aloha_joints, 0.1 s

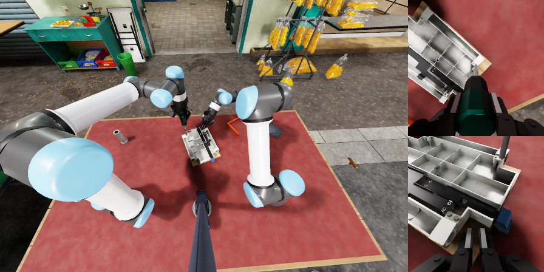R joints 10 41 87 91 53 39, 554 -47 30, -58 51 -64, 66 75 0, 7. L joints 24 6 100 104 90 -6, 474 88 234, -2 0 -100, 50 87 -1, 33. Camera -89 -5 852, 56 -4 -83, -6 -100 0
[0.423, 0.104, 1.747, 1.821, 1.573, -0.097, 0.39, 0.181, 0.715, 1.520, 1.592, 0.927, 0.682, 0.09]

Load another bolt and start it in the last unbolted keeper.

[0.423, 0.103, 1.742, 1.814, 1.573, -0.096, 0.00, 0.182, 0.717, 1.525, 1.607, 0.931, 0.688, 0.10]
